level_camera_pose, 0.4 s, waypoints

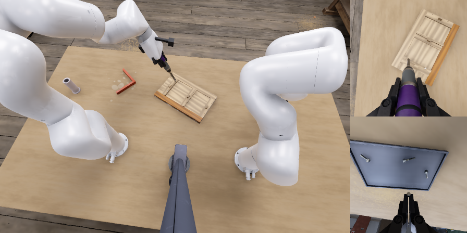R 498 725 462, -13 94 32, -92 0 -38, 2. L -66 594 580, 42 91 -5, -12 0 -99, 29. Camera 785, 0 91 41, 100 0 0
R625681366487594532408500462002 L484648395542591495488500401029

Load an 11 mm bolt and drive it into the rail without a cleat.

R624679366473594522436500423000 L484648395542591495488500401000
